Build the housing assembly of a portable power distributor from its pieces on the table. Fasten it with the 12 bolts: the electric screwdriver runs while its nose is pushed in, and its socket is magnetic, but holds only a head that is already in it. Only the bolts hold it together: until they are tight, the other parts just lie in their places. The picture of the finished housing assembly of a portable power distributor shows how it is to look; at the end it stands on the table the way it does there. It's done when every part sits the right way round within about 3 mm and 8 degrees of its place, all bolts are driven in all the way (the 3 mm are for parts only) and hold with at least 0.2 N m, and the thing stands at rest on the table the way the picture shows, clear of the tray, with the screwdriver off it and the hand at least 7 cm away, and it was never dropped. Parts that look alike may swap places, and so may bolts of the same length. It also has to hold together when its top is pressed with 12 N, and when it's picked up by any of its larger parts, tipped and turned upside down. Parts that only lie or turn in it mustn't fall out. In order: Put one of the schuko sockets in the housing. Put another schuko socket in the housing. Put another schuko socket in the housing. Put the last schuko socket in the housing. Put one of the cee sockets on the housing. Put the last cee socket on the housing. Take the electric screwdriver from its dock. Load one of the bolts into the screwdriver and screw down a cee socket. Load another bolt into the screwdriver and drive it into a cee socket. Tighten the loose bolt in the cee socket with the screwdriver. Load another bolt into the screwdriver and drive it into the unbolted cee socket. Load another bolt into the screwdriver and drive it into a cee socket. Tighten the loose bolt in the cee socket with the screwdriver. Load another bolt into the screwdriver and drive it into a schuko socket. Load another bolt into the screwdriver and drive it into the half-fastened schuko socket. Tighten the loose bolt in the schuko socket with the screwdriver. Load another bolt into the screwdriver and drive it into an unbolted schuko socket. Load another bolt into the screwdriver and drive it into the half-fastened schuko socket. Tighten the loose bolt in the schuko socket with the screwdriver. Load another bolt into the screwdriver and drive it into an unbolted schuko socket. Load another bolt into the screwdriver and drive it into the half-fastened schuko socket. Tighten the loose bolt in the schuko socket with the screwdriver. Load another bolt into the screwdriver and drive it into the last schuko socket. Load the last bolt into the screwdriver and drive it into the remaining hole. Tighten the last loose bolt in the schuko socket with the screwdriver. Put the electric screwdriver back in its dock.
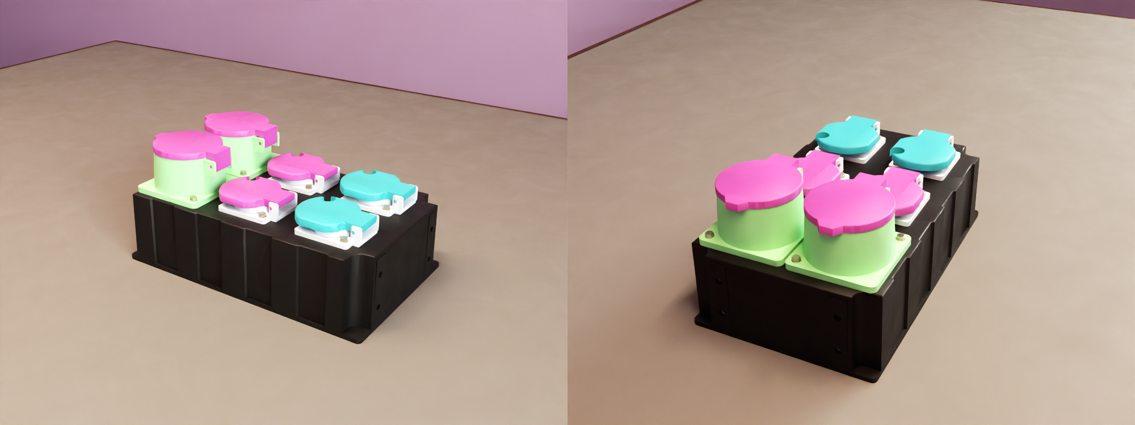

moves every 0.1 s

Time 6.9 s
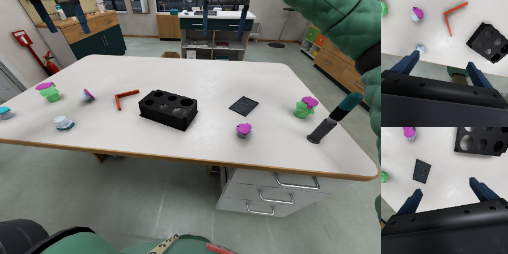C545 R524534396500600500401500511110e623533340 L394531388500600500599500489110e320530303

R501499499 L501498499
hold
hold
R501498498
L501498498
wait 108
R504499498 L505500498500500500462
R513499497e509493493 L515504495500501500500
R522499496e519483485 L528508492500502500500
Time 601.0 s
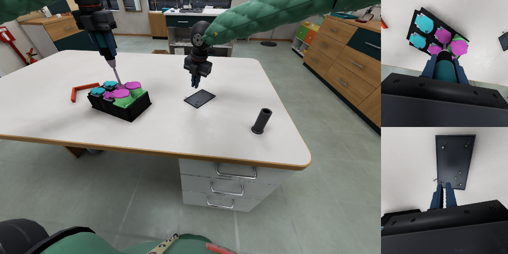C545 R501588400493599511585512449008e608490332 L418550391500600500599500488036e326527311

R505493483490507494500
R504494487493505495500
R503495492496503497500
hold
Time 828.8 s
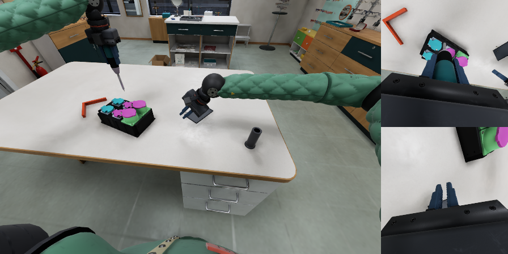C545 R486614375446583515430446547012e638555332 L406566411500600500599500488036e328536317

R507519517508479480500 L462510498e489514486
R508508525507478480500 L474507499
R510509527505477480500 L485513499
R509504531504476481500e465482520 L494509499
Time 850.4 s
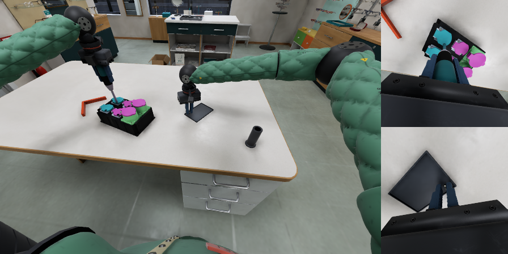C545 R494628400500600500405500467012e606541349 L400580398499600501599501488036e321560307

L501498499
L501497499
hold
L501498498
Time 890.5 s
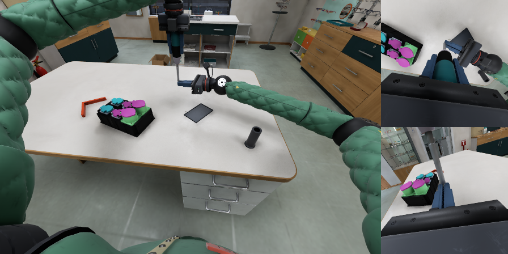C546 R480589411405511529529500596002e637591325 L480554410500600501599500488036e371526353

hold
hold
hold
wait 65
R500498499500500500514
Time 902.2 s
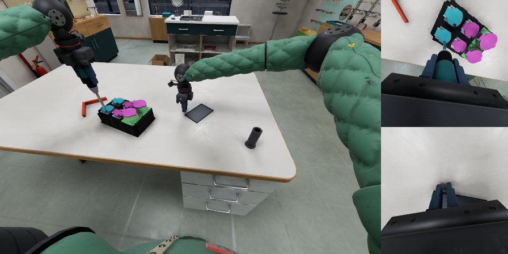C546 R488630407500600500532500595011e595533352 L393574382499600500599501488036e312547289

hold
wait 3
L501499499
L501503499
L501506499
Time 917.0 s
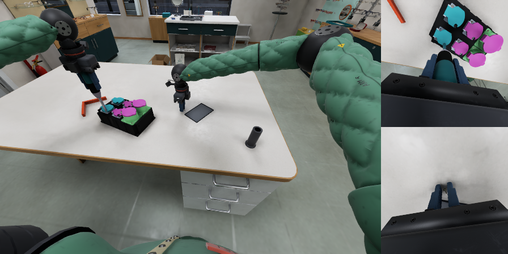C545 R485632410500600500532500595014e590533353 L393580382499600500599501488036e311546288

R512498495
R512498496
R509499497
R503501498
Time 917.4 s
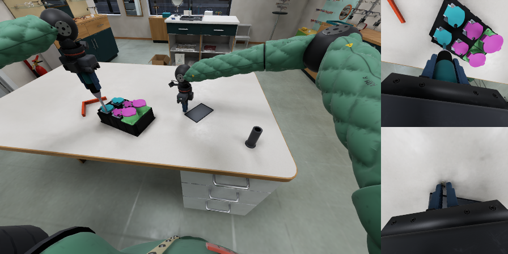C545 R488632409500600500532500595011e593533352 L393580382499600500599501488036e311546288

hold
R500500499
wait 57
R501499498
R501498498
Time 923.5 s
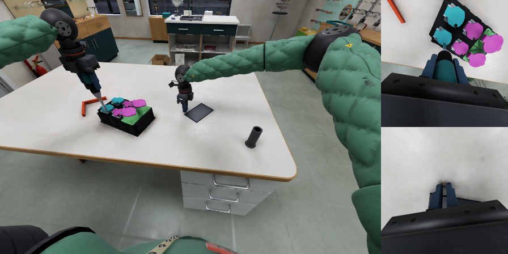C545 R488632409500600500532500595011e594533352 L393580382499600500599501488036e311546288

hold
hold
R501499498
R501500499
R501500499
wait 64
R501500499500500500497
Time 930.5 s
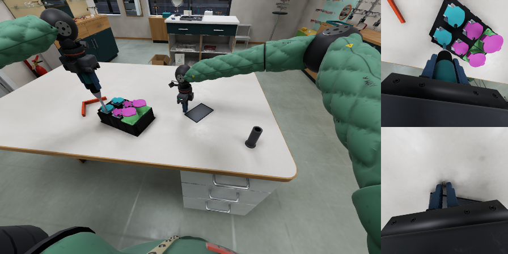C545 R488632408500600500532500595011e594533352 L393580382499600500599501488036e311546288

R501500499500500500497
R501500499500500500497
R501500499500500500497
hold
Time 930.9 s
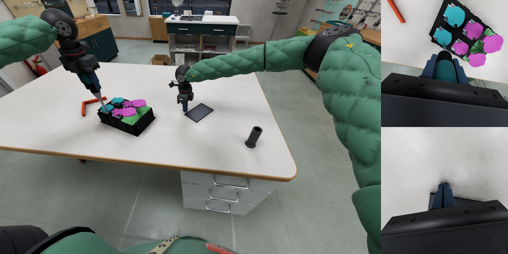C545 R488632408500600500532500595002e594533352 L393580382499600500599501488036e311546288

hold
R500496499501500501500 L501494499
R500487499502500505500 L502482499
R499477499503500510500 L506469500
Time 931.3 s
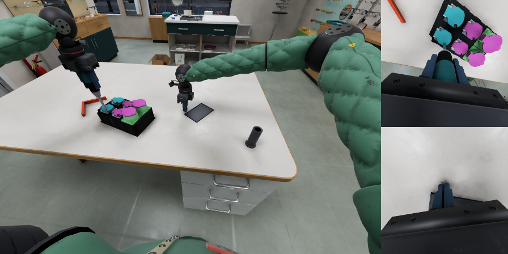C546 R488630408497600501531500595002e596532351 L393578382500600500599500488036e312545288

R500470499505500516500 L514464502
R500469499506499522500 L523468505
R501469501508499527500e548520483 L535475510
R500471501509500528500 L543482513
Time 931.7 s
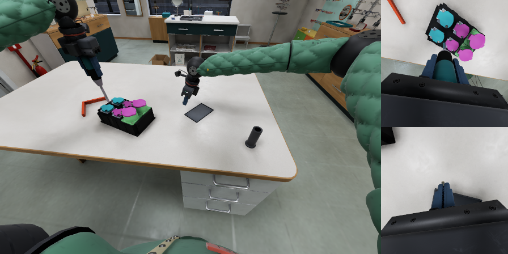C545 R488618409469594510531500595002e614535345 L402566385499600500599501488036e316541298

R500469500509500529500 L548486514
R500469499509499529500 L548487514
R501467499509499530500 L550487514
R501467499509499531500 L549487514
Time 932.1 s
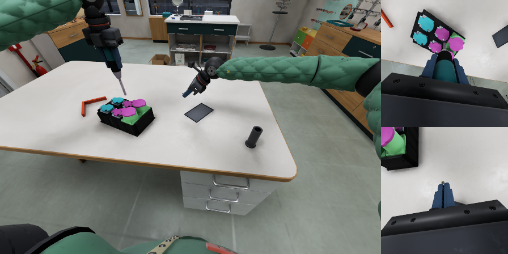C546 R487607409437576519530500595002e633548335 L419561391499600500599501488036e327537315

R501467499510500531500 L549487514
R500468500510500530500 L549486514e536488540
R496472501509500529500e508566485 L549486514
R492478502509500526500e497570489 L549487514
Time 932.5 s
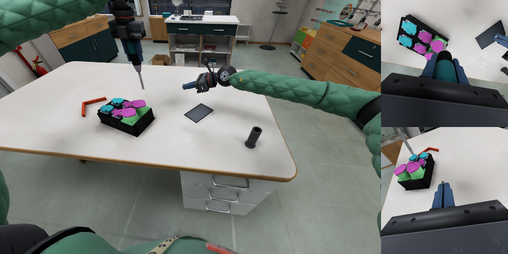C546 R486593409410535527529501596002e642571326 L442556398499600500599501488036e340532331

R487487503507500521500 L548488514
R487493503505500515500 L548487514
R488497502503500509500 L550487514e544490532
R493498501501501504500e488522501 L548487513
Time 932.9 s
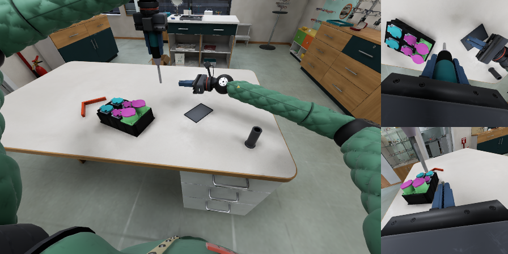C546 R481589411405512529529500596002e638592324 L463552404499600500599501488036e357527344

Re492511502 L544488512
Re494508501 L536491510
Re495509501 L526496507
Re495509501 L518498504
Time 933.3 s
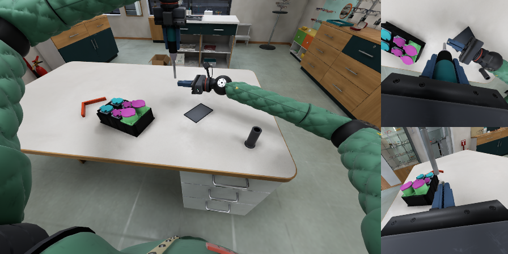C546 R480589411405511529529500596002e637592324 L477549409499600500599501488036e370523351

Re495509501 L509501502
Re495509500 L503501500
Re495509500
R500498499e495509500
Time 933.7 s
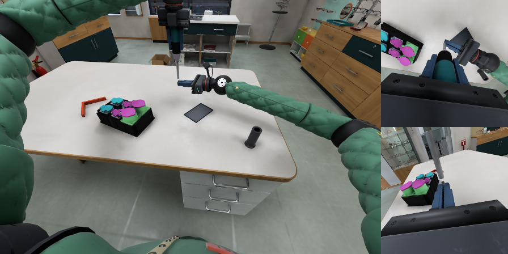C546 R480589411405511529529500596002e637592324 L481550410499600500599501488036e372523353

Re495509501
Re495510501
Re495510500
Re495509500
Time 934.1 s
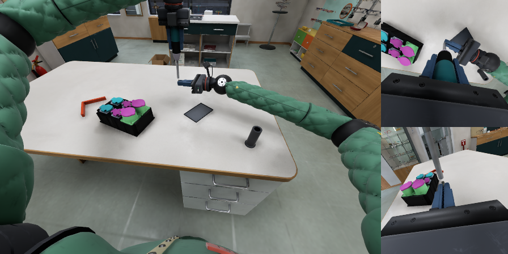C546 R480589411405511529529500596002e637592324 L480550410499600500599501488036e372523353

Re495509500
R500498498e495509500
Re495509500
Re495509501
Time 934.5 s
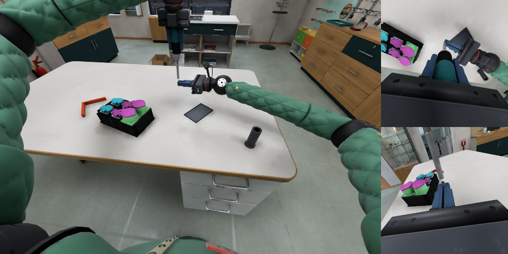C546 R480589411405511529529500596002e637593324 L480551410499600500599501488036e372524353

Re495509501
Re495509501
Re495509500
Re495509500
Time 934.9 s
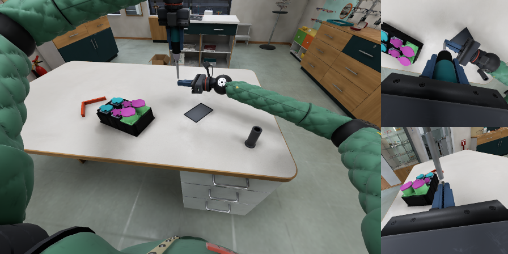C546 R480589411405511529529500596002e637592324 L480550410499600500599501488036e372523353

Re495509500
Re495509501
Re495509501
Re495509500
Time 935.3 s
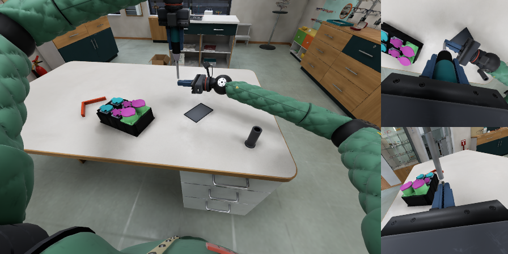C546 R480589411405511529529500596002e637592324 L480550410499600500599501488036e372523353

Re495509500
Re495509500
Re495509501
Re495509501
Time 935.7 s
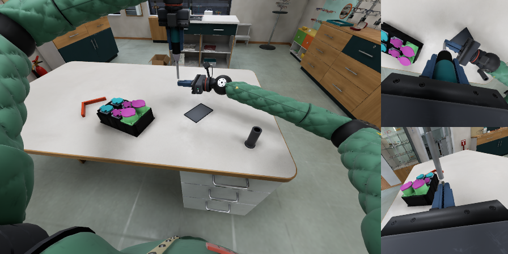C546 R480589411405511529529500596002e637592324 L480551410499600500599501488036e372524353

Re495509500
Re495509500
Re495509500 L501498498
Re495510501 L500501498
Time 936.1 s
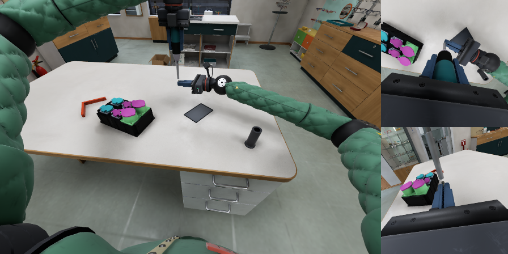C546 R480589411405511529529500596002e637592324 L481551410499600500599501488036e372524353

Re495509501 L500501499
Re495509500 L500501499
Re495508500 L501500499
Re495509500 L501501498
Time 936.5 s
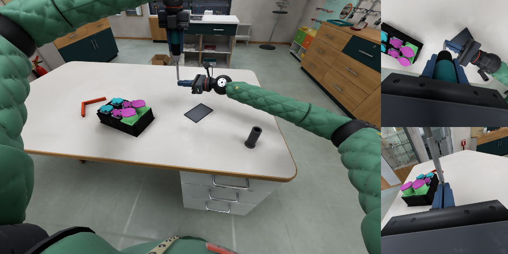C546 R480589411405511529529500596002e637592324 L480552410499600500599501488036e371524353

Re495510501 L501501498
R500497499501500501500e495509501 L500501499
R500497499 L500503499
L500504499
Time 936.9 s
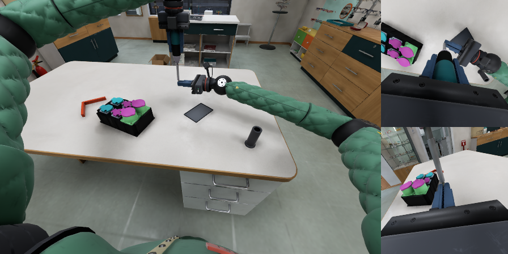C546 R480589411405511529529500596002e637592324 L480553410500600500599500488036e371525353

L500504498
hold
L500502498
hold
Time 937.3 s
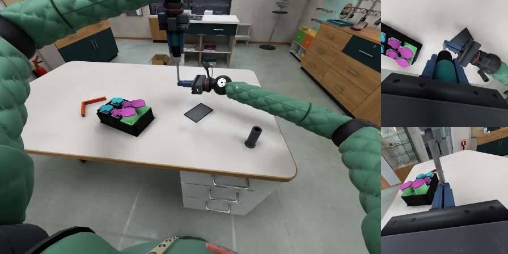C546 R480589411405511529529500596002e637591325 L481554410500600501599500488036e371525353

L500502499
L500501499
L500500499
R500496498500500500497 L499497499
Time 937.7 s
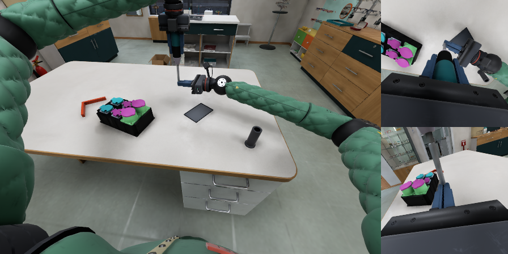C546 R480589411405511529529500596002e637592325 L481554410500600500599500488036e371525353

R500496498500500500504 L499496498
hold
R501498499500500501500 L500499499
hold
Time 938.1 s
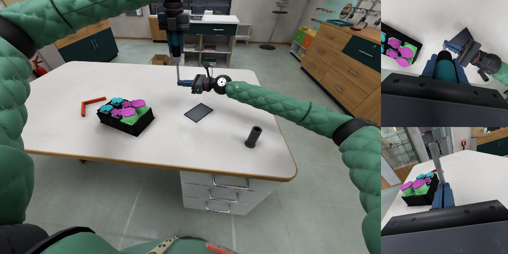C546 R480589411405511529529500596002e637591325 L481553410500600500599500488036e371525353

hold
hold
hold
hold
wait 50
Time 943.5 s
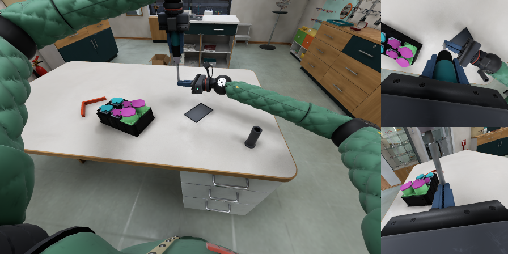C546 R480589411405511529529500596002e637592325 L481554410500600500599500488036e371525353

R500498498500500500514
R500498498500500500509
hold
R501498499
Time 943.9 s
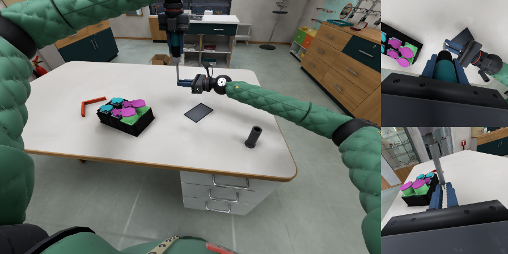C546 R480589411405511529529500596011e637591325 L480554410499600500599501488036e371525353

R502499498
R507499497
R512500495
R514500495
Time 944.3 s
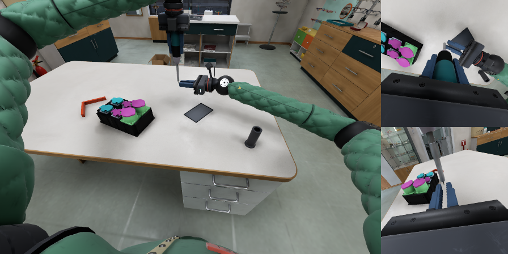C546 R483589410405511529529500596011e639592323 L480554410499600500599501488036e371525353

R513499495
hold
hold
hold
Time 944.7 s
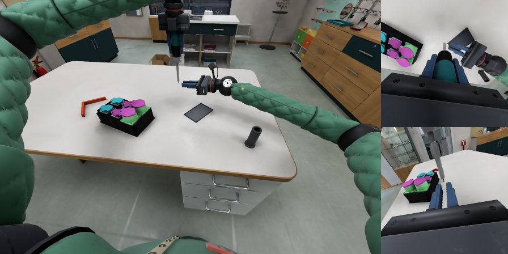C546 R485589409405511529529500596011e641594321 L480554410499600500599501488036e371525353

hold
hold
R501498498
hold
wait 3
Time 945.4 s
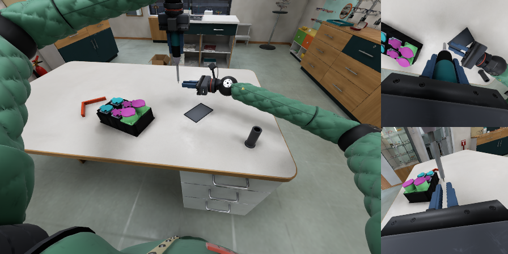C546 R486589409405511529529500596011e641594320 L480554410499600500599501488036e371525353

hold
hold
hold
hold
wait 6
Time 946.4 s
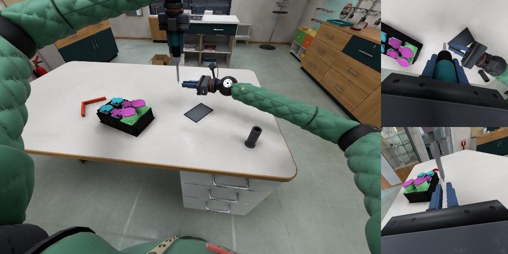C546 R486589409405511529529500596011e641594320 L480554410499600500599501488036e371525353

hold
hold
hold
hold
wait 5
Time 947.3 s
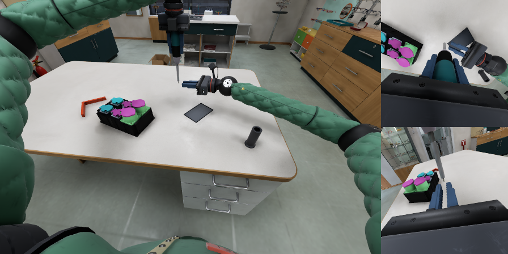C546 R486589409405511529529500596011e641594320 L480554410499600500599501488036e371525353

hold
hold
hold
hold
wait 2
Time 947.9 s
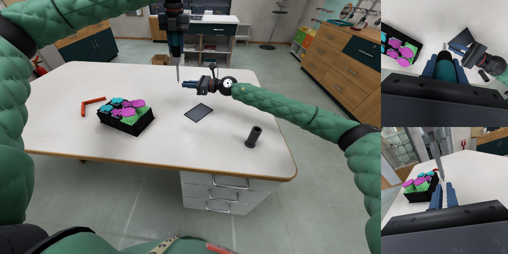C546 R486589409405511529529500596011e641594320 L480554410499600500599501488036e371525353

hold
hold
hold
hold
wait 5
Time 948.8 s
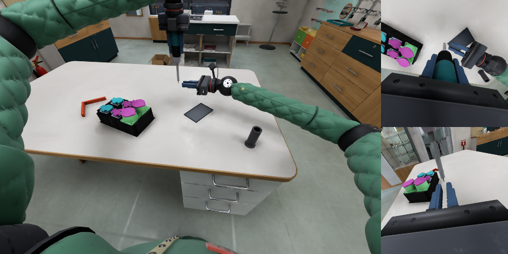C546 R486589409405511529529500596011e641594320 L480554410499600500599501488036e371525353

hold
hold
hold
hold
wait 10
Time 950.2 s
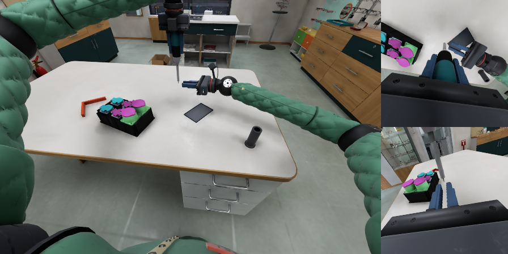C546 R486589409405511529529500596011e641594320 L480554410499600500599501488036e371525353

hold
hold
hold
hold
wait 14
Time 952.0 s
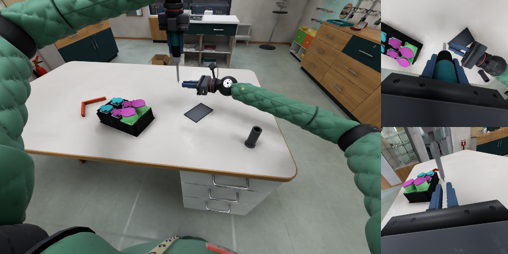C546 R486589409405511529529500596011e641594320 L480554410499600500599501488036e371525353

hold
hold
hold
hold
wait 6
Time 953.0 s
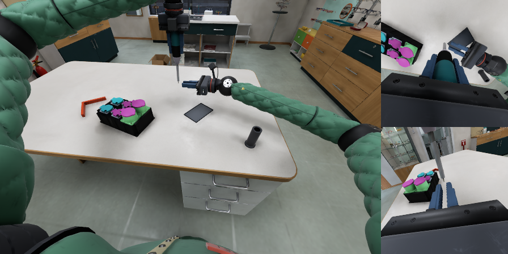C546 R486589409405511529529500596011e641594320 L480554410499600500599501488036e371525353

hold
hold
hold
hold
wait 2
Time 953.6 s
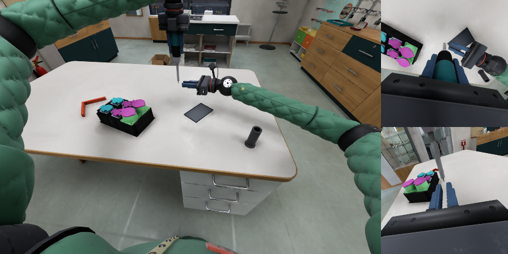C546 R486589409405511529529500596011e641594320 L480554410499600500599501488036e371525353

hold
hold
hold
hold
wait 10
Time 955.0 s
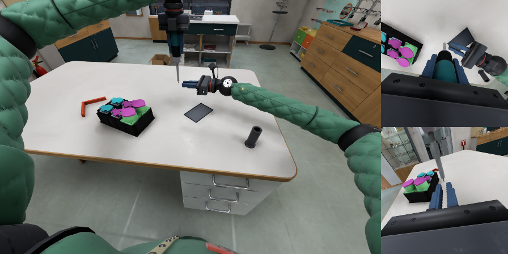C546 R486589409405511529529500596011e641594320 L480554410499600500599501488036e371525353

hold
hold
hold
hold
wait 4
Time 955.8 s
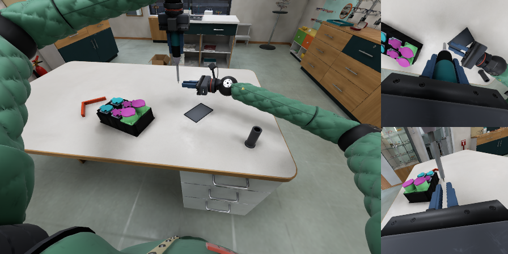C546 R486589409405511529529500596011e641594320 L480554410499600500599501488036e371525353

hold
hold
hold
R504498498 L496497498
R515496495 L484496498
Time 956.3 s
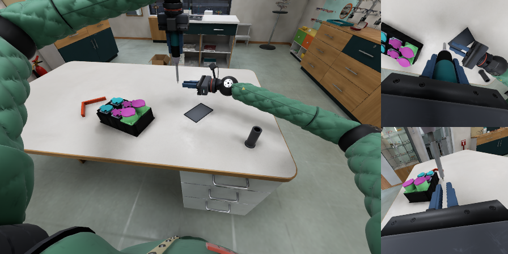C546 R487589409405511529529500596011e641594320 L479554410499600500599501488036e371525352

R527492492 L471496497
R536488490500500501500 L460498494e473507485
R539486490 L454501491
R540485491 L450503490
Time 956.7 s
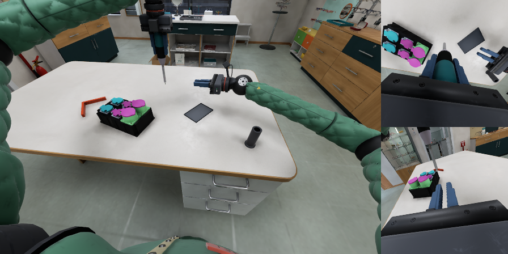C546 R502585405405510529529500596011e650595311 L461555408500600501599500488036e358528345

R536485493 L449506490e467512477
R528489494 L448506491
R522491495 L446506490
R513493496 L448506490e470511473
